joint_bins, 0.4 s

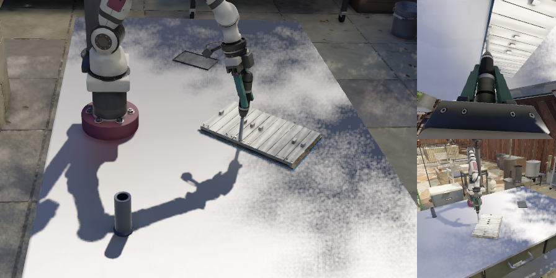R joints 14 15 122 -21 28 22, 384 -121 159, 29 -18 -94, 53 85 0, 31. Camera 69 -1439 925, 13 82 -56, 99 -12 7

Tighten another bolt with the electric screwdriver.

128 129 128 128 127 129 0
